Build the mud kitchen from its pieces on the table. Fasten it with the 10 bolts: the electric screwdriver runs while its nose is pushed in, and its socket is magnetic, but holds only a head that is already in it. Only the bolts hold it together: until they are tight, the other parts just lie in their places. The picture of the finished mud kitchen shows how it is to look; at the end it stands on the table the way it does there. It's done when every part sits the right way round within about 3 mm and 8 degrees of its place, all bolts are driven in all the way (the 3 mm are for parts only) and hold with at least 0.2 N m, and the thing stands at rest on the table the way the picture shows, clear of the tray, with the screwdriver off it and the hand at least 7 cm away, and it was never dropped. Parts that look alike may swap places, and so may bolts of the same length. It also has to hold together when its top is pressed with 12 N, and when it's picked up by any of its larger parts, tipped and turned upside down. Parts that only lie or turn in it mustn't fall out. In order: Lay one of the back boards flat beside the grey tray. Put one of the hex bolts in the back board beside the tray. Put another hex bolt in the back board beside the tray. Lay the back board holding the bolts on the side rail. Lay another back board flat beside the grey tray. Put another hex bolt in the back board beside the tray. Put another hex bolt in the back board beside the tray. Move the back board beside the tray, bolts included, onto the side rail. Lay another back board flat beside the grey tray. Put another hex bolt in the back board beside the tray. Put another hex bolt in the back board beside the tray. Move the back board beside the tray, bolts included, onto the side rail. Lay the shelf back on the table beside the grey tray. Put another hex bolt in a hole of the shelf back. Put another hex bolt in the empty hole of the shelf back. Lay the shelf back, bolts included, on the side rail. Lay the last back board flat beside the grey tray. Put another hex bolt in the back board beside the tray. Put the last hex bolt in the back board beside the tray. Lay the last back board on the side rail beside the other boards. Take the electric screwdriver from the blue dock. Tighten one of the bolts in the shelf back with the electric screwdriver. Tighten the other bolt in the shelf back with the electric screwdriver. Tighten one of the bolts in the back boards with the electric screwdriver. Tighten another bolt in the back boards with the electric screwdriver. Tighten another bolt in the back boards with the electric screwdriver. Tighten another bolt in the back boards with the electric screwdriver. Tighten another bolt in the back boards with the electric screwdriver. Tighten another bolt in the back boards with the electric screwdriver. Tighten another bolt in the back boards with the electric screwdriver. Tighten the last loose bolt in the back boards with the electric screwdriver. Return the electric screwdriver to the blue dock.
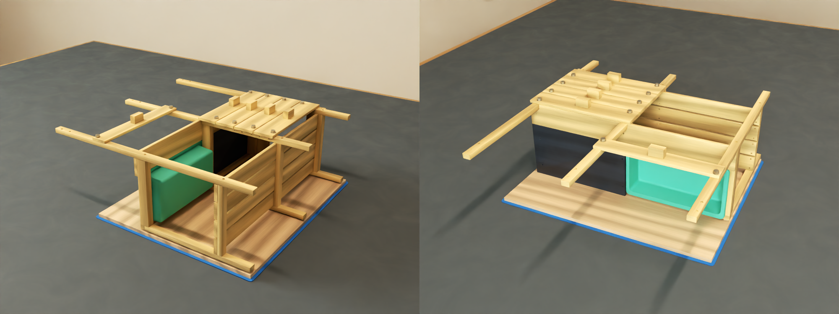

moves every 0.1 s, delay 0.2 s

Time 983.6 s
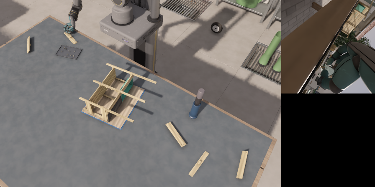C553 R369778589427532440564500423006t515526590i515553592m505536562e414695604

R498483494511500485500
R498484494512500485500
R498484494512500485500
R498484494512500486500
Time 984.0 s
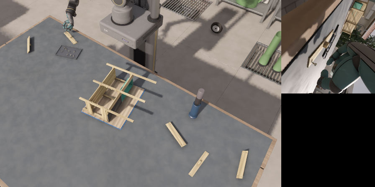C553 R369774589432548444564500423006t515526590i515553592m505536562e413685598

R498487496509500489500
hold
hold
R500499499500500499500
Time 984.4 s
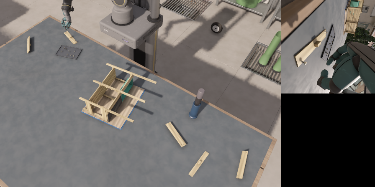C553 R369768587444569454563500423006t515526590i515553592m505536562e413676589

hold
hold
hold
hold
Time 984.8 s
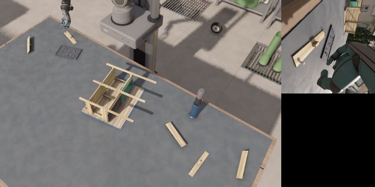C553 R369768587446571455563500423006t515526590i515553592m505536562e414675589

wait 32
R499500499501500499500i500501499
R499498499502500497500
R498496498504499494500t499498500i499502500
R497493496507499491500
R495492494509499488500t499497500i499502500
R495491492510500486500i500502500
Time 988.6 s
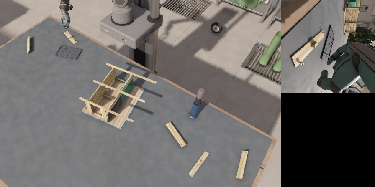C553 R368767586449575457564499423008t515525590i515554591m505536562e413675587

R496491491511500485500t500497500i500503500
R497491490512500485500i500502500
R497490489512500485500t500497500i500502500
R498490489511500486500
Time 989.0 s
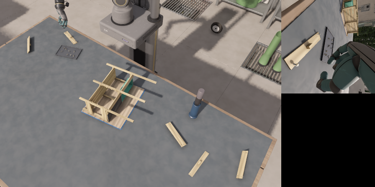C553 R367764584463587468564499423012t514522590i514557592m505536562e413673581

R500490489511501486500i500502500
R501491488511501486500
R503491487512501485500
R504491487512500486500
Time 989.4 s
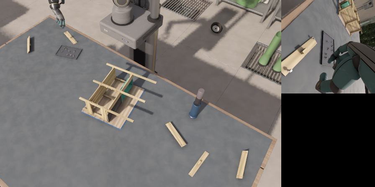C553 R367761581480596482563499423015t514520590i514559592m505536562e413672574

R504492488510501488500
R503494491508501491500
R502497494505501493500
hold
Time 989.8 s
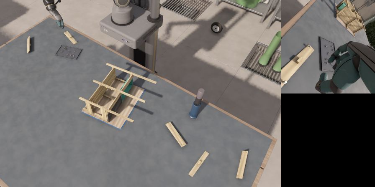C553 R369759577495600495563499422016t514520590i514560592m505536562e414673567

hold
hold
hold
hold
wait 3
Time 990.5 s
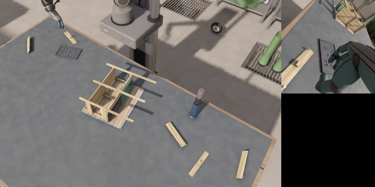C553 R370758576501600499562499422016t514520590i514560592m505536562e414674566

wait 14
R501501500
R504506500
R507513501
R512523502
R516531504
R519536505
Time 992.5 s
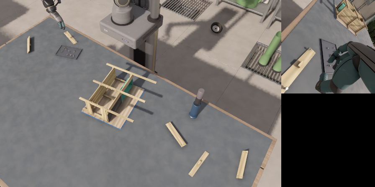C553 R372761576501600499562499422016t514520590i514560592m505536562e413674566

R519536505e496510504
R515530503
R510524501
R504517499
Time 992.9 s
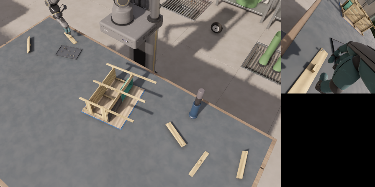C553 R378774578501600499562499421016t514520590i514560592m505536562e412678566

R501513498
R499509498
R499506499
R499504500
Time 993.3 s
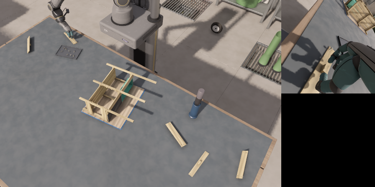C553 R380781578501600499562499422016t514520590i514560592m505536562e411681567

R499503500
hold
R500501500
hold
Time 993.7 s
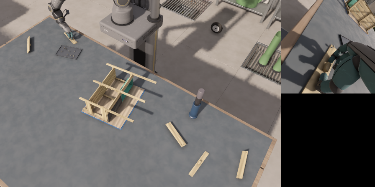C553 R379782578501600499562499422016t514520590i514560592m505536562e410683567

hold
hold
Ri499500500
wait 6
Rt500503499i500497499
Rt500504499i501496499m500500497
Rt500505499i501495498
Rt501504499i501496499
Rt500504499i500497499m500500497
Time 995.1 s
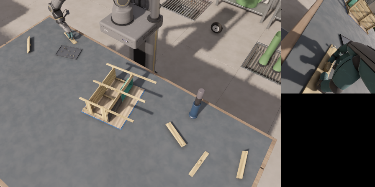C553 R379783578500600499562499421013t514522590i514557591m505536561e410683567

Rt500503500i500497500
Rt500503500m500500497
Ri500497500m500500497
Rt501503499i501496499
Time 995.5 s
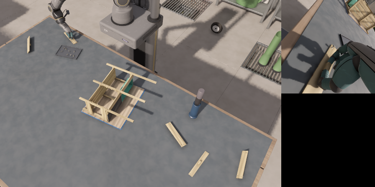C553 R379783578500600499562499421007t514526589i515554590m505536558e410683567

Rt501504499m500500498
Ri501496499m500501498
hold
hold
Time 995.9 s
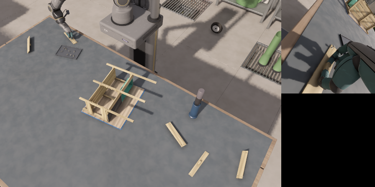C553 R379782578500600499562499421006t515526589i515553591m505536555e410683567

Ri500495499m500501499
hold
hold
hold
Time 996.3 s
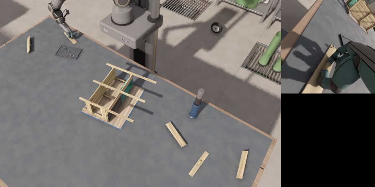C553 R379782578501600499562499421006t515526590i515553591m505538553e410683567

hold
hold
hold
hold
Ri501495498
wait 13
R500499500
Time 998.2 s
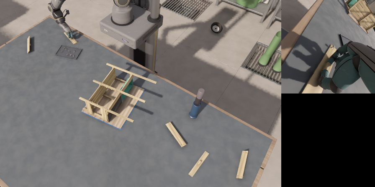C553 R380782578500600499562499421007t515526590i515553591m505538552e410683567

R500497500
R500493500
R500490499
R500488498
R501488497500501500500
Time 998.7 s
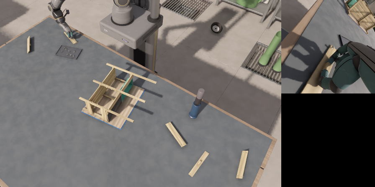C553 R380782578501600499562499421007t515526590i515553591m505538552e410682567

R503488493500502500500
R504487488500503500500
R505487483500505500500
R506488479500506500500
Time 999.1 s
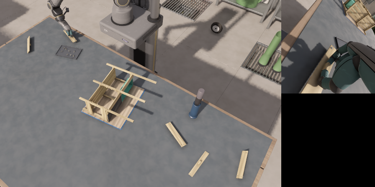C553 R380778577500600499561499421007t515526590i515553591m505538552e412678566

R508490476500507499500t500504499
R509491474500507499500
R509493473500507500500
R509496472500507500500t500505498
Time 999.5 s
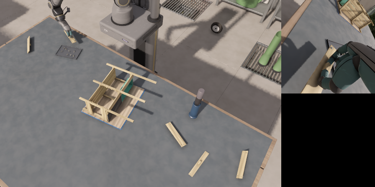C553 R382773570500600500555500417007t515526590i515553591m505538552e415672562

R508498472499508500500
R507499472499508500500
R508499473500507500500
R509499473500507500500
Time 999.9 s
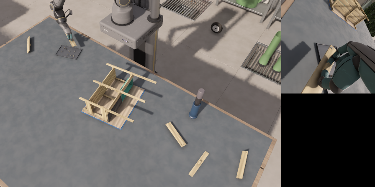C553 R386771560500600500547499412007t515526590i515553591m505538552e419667558

R511500474500507500500
R512500474499508500500
R511500473499507500500
R510500472500507500500
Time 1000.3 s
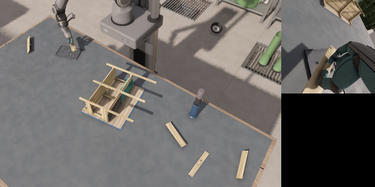C553 R389771550500600499539499408007t515526590i515553591m505538552e422664554

R509500472500507500500
R509499474500508500500
R510499474499508500500
R510499474500507500500
